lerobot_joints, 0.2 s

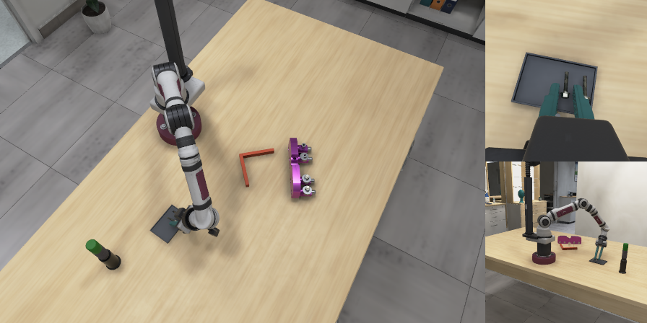R joints 42 61 78 -50 83 127, 218 -328 21, -58 -2 -81, -5 100 0, 18. Camera 629 -577 1158, -25 43 -87, 86 51 0
{"j1.pos": 41.8, "j2.pos": 60.7, "j3.pos": 78.3, "j4.pos": -49.8, "j5.pos": 83.5, "j6.pos": 126.7, "grip.pos": 23}

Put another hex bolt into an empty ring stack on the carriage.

{"j1.pos": 41.7, "j2.pos": 60.7, "j3.pos": 78.3, "j4.pos": -49.8, "j5.pos": 83.5, "j6.pos": 126.7, "grip.pos": 1}
